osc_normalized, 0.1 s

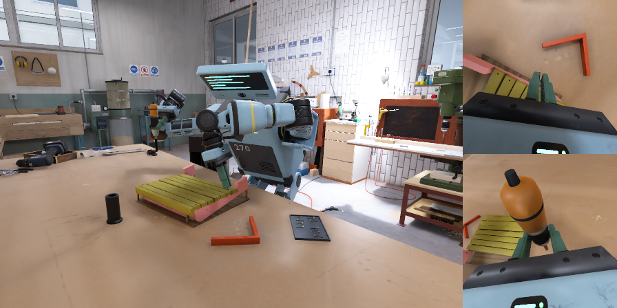R 521 -241 1022, 80 19 -57, 23 -97 0, 35. L 611 227 877, -8 31 -95, 97 25 0, 6. Base. Camera 1240 719 1153, -78 -59 -22, -60 80 0

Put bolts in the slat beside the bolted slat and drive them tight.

[-0.002, -0.002, 0.002, -0.005, 0.004, -0.001, 1.00, 0.023, -0.141, 0.014, -0.092, -0.025, -0.005, 1.00, 0.000, 0.000, 0.000]
